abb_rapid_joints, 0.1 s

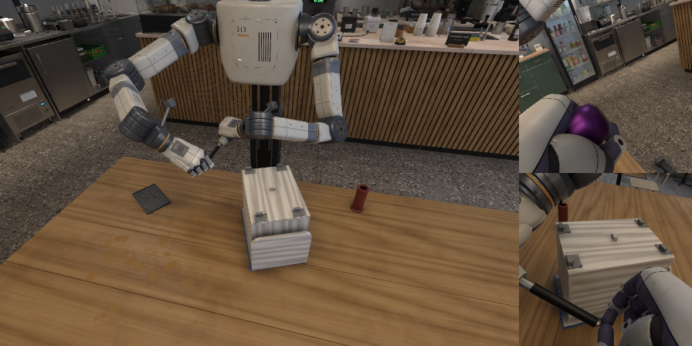R joints 66 35 -75 79 112 -69 -32, 518 -79 232, -43 12 -90, 27 96 0, 0, tips 18 41 106, 19 53 107, 7 45 63, -10 43 56, -22 42 51. L joints 28 15 -41 102 91 -91 -42, 328 -43 234, -45 -22 -87, 25 90 -36, 0, tips 37 -64 103, 20 -34 73, 6 -34 72, -9 -31 65, -21 -30 62. Torso joints 799. Base. Camera 1104 223 712, -77 -16 -62, -21 98 0
T_ROB_R: MoveAbsJ [65.7,35.2,-74.9,79.3,112.0,-69.0,-32.4], vmax, fine, tool0;
T_ROB_R: g_MoveTo 0.0;
T_ROB_R: Set_thumb [17.7,41.1,105.8];
T_ROB_R: Set_index [18.9,53.4,107.4];
T_ROB_R: Set_middle [6.8,44.7,62.8];
T_ROB_R: Set_ring [-9.9,43.2,55.9];
T_ROB_R: Set_little [-22.3,41.9,50.6];
T_ROB_L: MoveAbsJ [28.1,15.0,-40.8,102.3,91.0,-91.5,-41.7], vmax, fine, tool0;
T_ROB_L: g_MoveTo 0.0;
T_ROB_L: Set_thumb [36.6,-64.1,102.5];
T_ROB_L: Set_index [19.7,-34.5,72.7];
T_ROB_L: Set_middle [5.7,-33.8,71.6];
T_ROB_L: Set_ring [-8.9,-31.4,64.6];
T_ROB_L: Set_little [-21.1,-30.4,62.0];
Set_torso [798.9];
Set_base [0.0,0.0,0.0];

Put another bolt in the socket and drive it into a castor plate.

T_ROB_R: MoveAbsJ [65.9,35.2,-74.8,79.5,111.9,-69.2,-32.1], vmax, fine, tool0;
T_ROB_R: g_MoveTo 0.4;
T_ROB_R: Set_thumb [19.6,51.2,100.3];
T_ROB_R: Set_index [21.9,41.5,98.4];
T_ROB_R: Set_middle [6.7,44.7,63.3];
T_ROB_R: Set_ring [-10.0,43.4,55.8];
T_ROB_R: Set_little [-22.0,41.9,50.5];
T_ROB_L: MoveAbsJ [28.3,15.0,-40.8,102.4,90.9,-91.6,-41.8], vmax, fine, tool0;
T_ROB_L: Set_thumb [34.1,-73.6,96.6];
T_ROB_L: Set_index [21.4,-42.4,54.7];
T_ROB_L: Set_middle [7.4,-44.8,54.6];
T_ROB_L: Set_ring [-9.9,-41.0,54.5];
T_ROB_L: Set_little [-21.6,-39.3,48.3];
